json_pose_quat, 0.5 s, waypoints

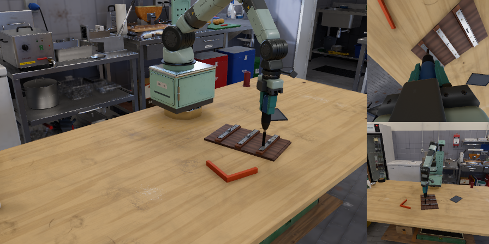R 519 -35 182, -1 -1 -100, -95 31 0, 35. Camera 1220 -1065 647, -69 60 -40, 66 75 0
{"arm": {"position": [0.519, -0.035, 0.182], "rotation": [0.004, 0.588, -0.809, 0.002], "gripper": 0.035}}

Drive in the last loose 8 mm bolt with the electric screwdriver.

{"arm": {"gripper": 0.026}}
